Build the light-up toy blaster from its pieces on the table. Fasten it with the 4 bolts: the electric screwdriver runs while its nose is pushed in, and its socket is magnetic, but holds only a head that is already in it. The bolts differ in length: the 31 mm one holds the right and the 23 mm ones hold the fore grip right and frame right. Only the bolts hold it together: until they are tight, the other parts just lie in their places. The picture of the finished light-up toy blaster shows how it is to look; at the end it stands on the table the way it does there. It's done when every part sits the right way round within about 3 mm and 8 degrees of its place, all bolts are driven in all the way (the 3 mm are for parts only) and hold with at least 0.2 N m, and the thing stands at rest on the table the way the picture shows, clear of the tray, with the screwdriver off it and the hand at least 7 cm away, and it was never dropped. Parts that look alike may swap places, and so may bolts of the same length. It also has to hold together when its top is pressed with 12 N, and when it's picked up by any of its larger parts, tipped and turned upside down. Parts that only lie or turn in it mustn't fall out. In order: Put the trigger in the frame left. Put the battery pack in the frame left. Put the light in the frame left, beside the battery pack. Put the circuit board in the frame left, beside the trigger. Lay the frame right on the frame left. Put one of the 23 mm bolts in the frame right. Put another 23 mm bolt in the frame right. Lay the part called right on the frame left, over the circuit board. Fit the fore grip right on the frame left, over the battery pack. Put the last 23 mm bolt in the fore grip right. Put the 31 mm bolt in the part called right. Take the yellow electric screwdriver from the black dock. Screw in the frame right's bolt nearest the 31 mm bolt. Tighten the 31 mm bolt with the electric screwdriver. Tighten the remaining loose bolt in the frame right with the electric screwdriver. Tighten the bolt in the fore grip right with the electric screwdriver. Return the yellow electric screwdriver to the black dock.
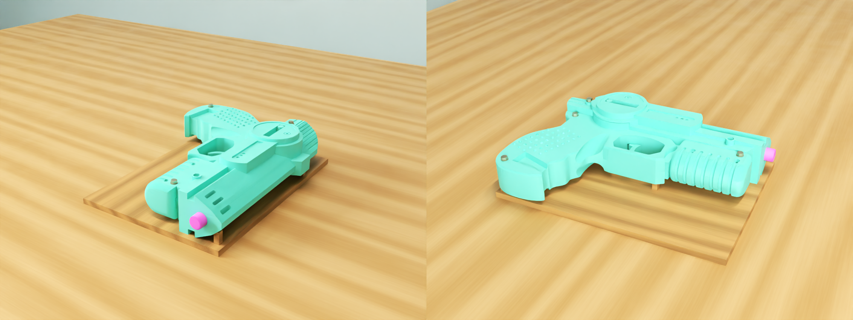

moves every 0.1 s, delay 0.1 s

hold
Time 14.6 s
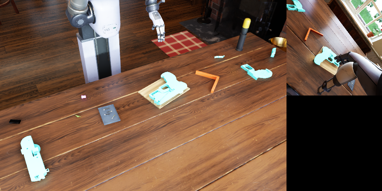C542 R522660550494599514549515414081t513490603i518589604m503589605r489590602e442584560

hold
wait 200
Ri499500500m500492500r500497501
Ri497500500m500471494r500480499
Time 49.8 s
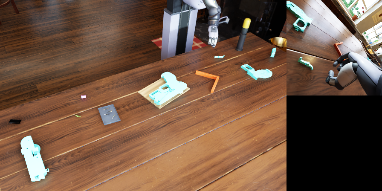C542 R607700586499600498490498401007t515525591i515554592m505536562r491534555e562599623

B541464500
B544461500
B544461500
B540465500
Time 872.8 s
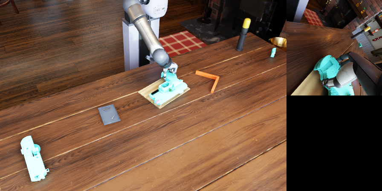C542 R539713532502600499573499568035t513507604i512571605m506538553r492536546e489627564

hold
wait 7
Rt501510500i501490500
Rt500503500i500497500
Rt500499500i500501500
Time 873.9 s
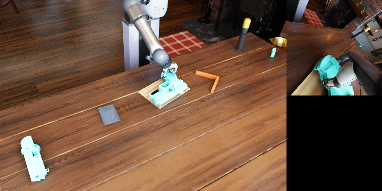C542 R539713532502600499573499568035t513507604i512571605m506538553r492536546e489627564

Rt500498500i500502500
Rt500497500i500503500
Rt500496500i500504500
Rt500489500i500511500m500499504r500499504
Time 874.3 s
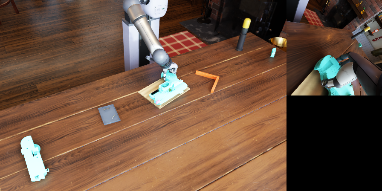C542 R539714532502600499573499568039t513504604i512573605m506538553r492536546e489627564

Rt500491500m500500505r500497505
Rm500500505r500498506
Rm500500505r500499505
Rm500500504r500500504
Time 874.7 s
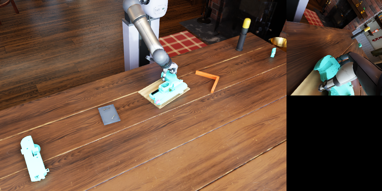C542 R539714532502600500573499568054t513494605i512585605m506537557r492534551e489627564

Rm500500503
hold
Rm500500501
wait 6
R500495501
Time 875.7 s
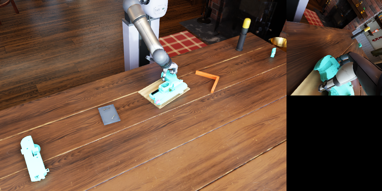C542 R539714532502600500573499568054t513494604i512585605m506537562r492534555e489627564

R501489501
R502483499
R504479497
R507476493
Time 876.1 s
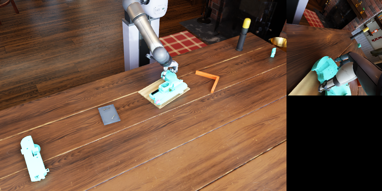C542 R539710532502600499573499568054t513494604i512585605m506537562r492534555e488625564

R510476489500500501500
R511479489
R510483490
R507489494
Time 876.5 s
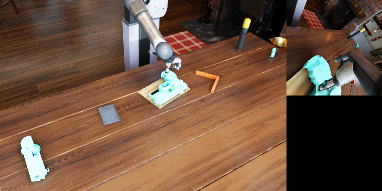C542 R542702528502600500573499568054t513494604i512585605m506537562r492534555e491624565

hold
hold
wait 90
R500499501500501500500t500504500i500498500
R498499500500504501500t500512500i500489500
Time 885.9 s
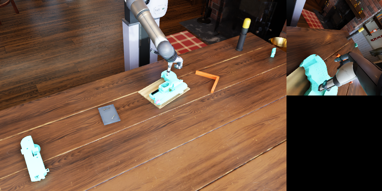C542 R544700526502600500573499568054t513494605i512584605m506537562r492534555e493624565

R494498499500508502500i500489500
R491498498499512504500t499510500i500490500
R489498497499516505500t499511500i500490500
R487498496499519506500t500511500i500489500
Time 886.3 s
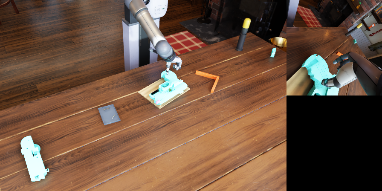C542 R541700526498600499580502560034t512507605i512571606m506537562r492534555e491622565

R486498496500521506500t500509500i500489500
R485498496500522506500t500508500i500494500
R484497496500522506500t500500499i500496499
R484497495500522507500t501505499i501491498m500500499r500500499
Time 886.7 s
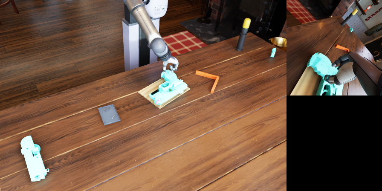C542 R536700524491600500592508538017t512518605i512560606m506537562r492534555e487618567

R484497495501522507500t501510498i502487497m500500497r500500497
R484498495501521507500t501512498i502488497
R485498495502521506500t501509498m500500497r500500498
R485497495502522506500t499495501i498510502m499500502r500500503
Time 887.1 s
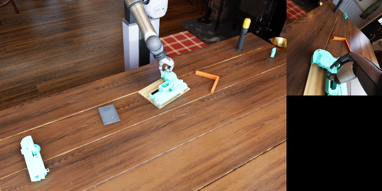C542 R530699522484599505598516512001t513528603i515547602m506537559r492534553e486613569

R485497495503522506500t499492502i498512503m500500502
R484497495503522506500m500500502
R483497495503522505500m500500502
R483497495503522505500
